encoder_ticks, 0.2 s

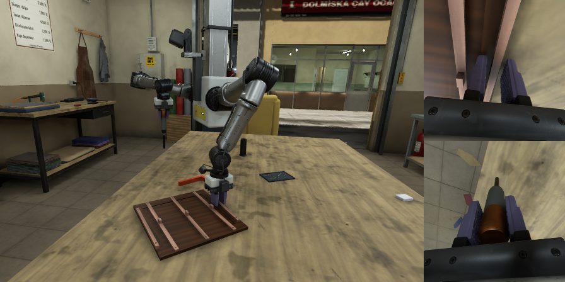R joints 103 12 -89 127 107 -96 24, 301 -11 1022, 0 -21 -98, -100 0 0, 30. L joints 1 113 -62 116 90 -27 110, 200 591 784, 0 0 -100, -99 -14 0, 22. Torso joints 270. Base. Camera 529 1366 1235, -35 -90 -25, -94 35 2
3215,2190,1035,3488,3262,952,2321,30,2054,3331,1344,3364,3070,1745,3304,22,270,0,0,2048

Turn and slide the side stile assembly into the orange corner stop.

3216,2190,1035,3486,3263,950,2319,0,2055,3333,1344,3364,3072,1745,3302,22,270,0,0,2048
